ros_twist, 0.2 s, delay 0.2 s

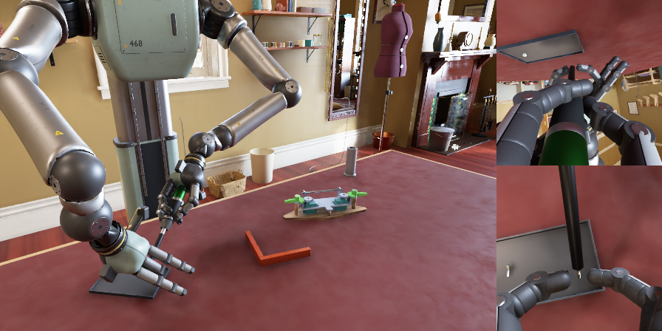R 520 -203 800, -32 38 -87, 77 64 0, 15, tips 0 -17 129, 23 100 132, 0 15 130, -23 100 132. L 446 -104 877, 59 -64 -49, 79 58 21, 22, tips 0 10 144, 23 4 140, 0 -30 148, -23 3 140. Base. Camera 1124 -318 1256, -79 50 -35, 54 84 -2

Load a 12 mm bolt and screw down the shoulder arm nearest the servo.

right_twist: {linear: {x: 0.015, y: -0.020, z: 0.041}, angular: {x: 0.00, y: 0.00, z: 0.00}}
right_gripper: {position: 0.015}
right_thumb: {thumb_x: 0.000, thumb_y: 0.000, thumb_z: 0.000}
right_index: {index_x: 0.000, index_y: 0.000, index_z: 0.000}
right_middle: {middle_x: 0.000, middle_y: 0.000, middle_z: 0.000}
right_ring: {ring_x: 0.000, ring_y: 0.000, ring_z: 0.000}
left_twist: {linear: {x: 0.000, y: 0.000, z: 0.000}, angular: {x: 0.00, y: 0.00, z: 0.00}}
left_gripper: {position: 0.007}
left_thumb: {thumb_x: 0.000, thumb_y: 0.000, thumb_z: 0.000}
left_index: {index_x: 0.000, index_y: 0.000, index_z: 0.000}
left_middle: {middle_x: 0.000, middle_y: 0.000, middle_z: 0.000}
left_ring: {ring_x: 0.000, ring_y: 0.000, ring_z: 0.000}
cmd_vel: {linear: {x: 0.000, y: 0.000}, angular: {z: 0.00}}
